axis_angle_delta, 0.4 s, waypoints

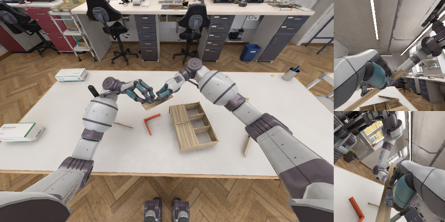R 584 45 248, -20 64 -74, -69 45 57, 10, tips 24 37 133, 26 80 135, 9 54 93. L 519 97 303, -56 -73 -39, -16 56 -82, 0, tips 21 -48 153, 29 -68 155, 5 -67 155. Base. Camera 166 1 713, 59 1 -81, 2 -100 0

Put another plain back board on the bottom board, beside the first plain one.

right position: 0.0 0.1 -0.1; rotation: -0.47 -0.68 0.56 0.9; gripper: 0.3; thumb: 0.0 0.6 0.0; index: 0.1 -0.5 0.0; middle: 0.0 0.0 0.0
left position: 0.1 0.1 0.1; rotation: 0.50 0.44 0.74 0.4; thumb: 0.0 -1.7 -0.6; index: 0.0 1.0 -0.4; middle: 0.1 0.6 -0.3
base: 0.0 0.0 0.0
